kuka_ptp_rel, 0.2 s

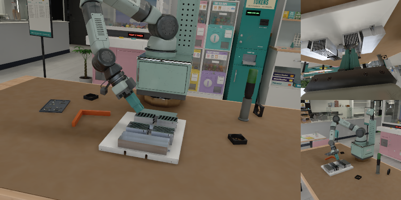R joints 54 61 36 120 9 26 -126, 360 -43 87, 1 65 -76, -100 2 0, 6. Camera 1210 152 428, -93 -17 -33, -20 98 7

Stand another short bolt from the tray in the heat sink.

PTP_REL {A1 -1.16, A2 0.41, A3 -0.72, A4 -1.61, A5 -1.51, A6 2.29, A7 -0.71}
GRIP(3.3)
